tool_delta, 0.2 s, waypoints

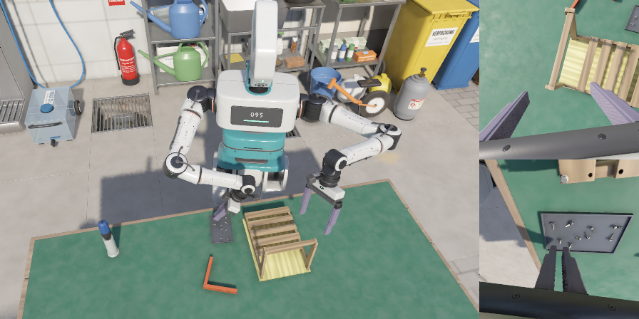R -43 1354 988, -48 88 2, -3 1 -100, 11. L 324 1114 803, -13 95 -28, -58 16 80, 116. Base. Camera 1395, 3 71 71, 100 -4 0

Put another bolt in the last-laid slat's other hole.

R511501510499471500500 L499500501500500500500 B500500500
